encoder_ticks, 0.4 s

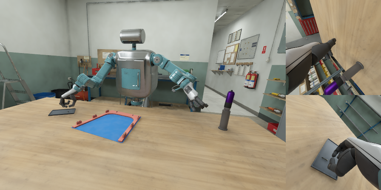R joints 48 9 -31 78 -9 -93 74, 626 -213 32, 7 5 -100, 64 -77 1, 0, tips 18 37 106, 19 57 108, 7 43 74. L joints 9 61 4 109 7 -94 -1, 408 627 148, -37 76 -53, -93 -29 22, 0, tips 64 -95 80, 23 -81 105, 5 -84 111. Torso joints 249. Base. Camera 1187 598 353, -89 -40 -24, -42 91 4
2599,2154,1691,2936,1942,987,2893,0,18,37,106,19,57,108,7,43,74,2155,2746,2088,3293,2129,981,2035,0,64,-95,80,23,-81,105,5,-84,111,249,0,0,2048

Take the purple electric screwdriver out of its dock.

2599,2154,1691,2936,1942,988,2893,0,17,36,106,18,58,107,6,43,75,2242,2727,1999,3158,1964,955,2107,0,64,-95,80,23,-81,104,5,-83,111,249,0,0,2048
